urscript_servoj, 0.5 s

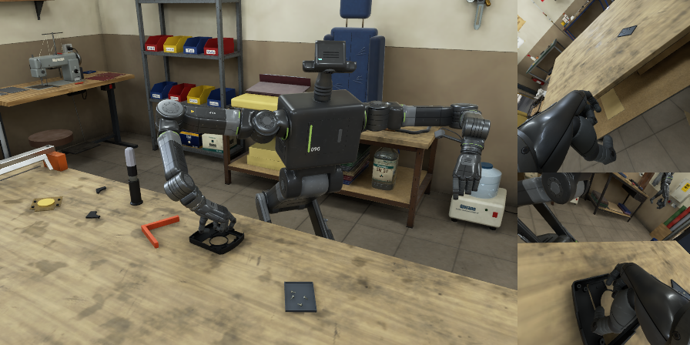R joints 49 104 -67 105 136 -68 -97, 268 -445 15, -11 1 -99, 11 99 0, 28, tips 17 17 107, 16 77 108, 6 44 66, -10 42 58, -22 41 53. L joints 96 76 -79 113 97 -61 -9, 471 284 133, 0 0 -100, -71 71 0, 31, tips 16 -15 108, 16 -79 108, 6 -44 74, -10 -40 66, -21 -39 59. Torso joints 181. Base. Camera 1474 -632 734, -89 24 -39, 27 96 -2
servoj([0.8611, 1.8225, -1.1621, 1.8410, 2.3687, -1.1852, -1.6931]) # right
rq_move(180) # right
set_thumb([0.017, 0.017, 0.107]) # right
set_index([0.016, 0.077, 0.108]) # right
set_middle([0.006, 0.044, 0.066]) # right
set_ring([-0.010, 0.042, 0.058]) # right
set_little([-0.022, 0.041, 0.053]) # right
servoj([1.6741, 1.3198, -1.3797, 1.9704, 1.6994, -1.0582, -0.1544]) # left
rq_move(172) # left
set_thumb([0.016, -0.015, 0.108]) # left
set_index([0.016, -0.079, 0.108]) # left
set_middle([0.006, -0.044, 0.074]) # left
set_ring([-0.010, -0.040, 0.066]) # left
set_little([-0.021, -0.039, 0.059]) # left
set_torso([0.181])
set_base([0.000, 0.000, 0.0000])

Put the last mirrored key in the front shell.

servoj([0.8849, 1.9350, -1.1549, 1.9072, 2.3412, -1.1630, -1.7087]) # right
rq_move(125) # right
set_thumb([0.017, 0.004, 0.125]) # right
set_index([0.015, 0.090, 0.125]) # right
set_middle([0.006, 0.044, 0.073]) # right
set_ring([-0.010, 0.042, 0.063]) # right
set_little([-0.022, 0.040, 0.058]) # right
rq_move(171) # left
set_index([0.015, -0.079, 0.108]) # left
set_ring([-0.010, -0.040, 0.065]) # left
set_little([-0.021, -0.039, 0.060]) # left
set_base([0.000, 0.000, 0.0002])
